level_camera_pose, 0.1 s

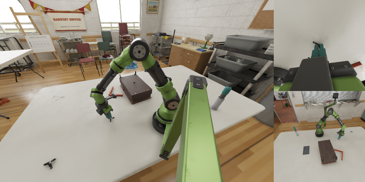R -194 525 408, 8 99 10, -82 1 58, 6. Camera 561, 0 60 80, 100 0 0
R452631352508599510418501558006

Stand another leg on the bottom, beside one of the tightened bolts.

R452630352508599510418501558000
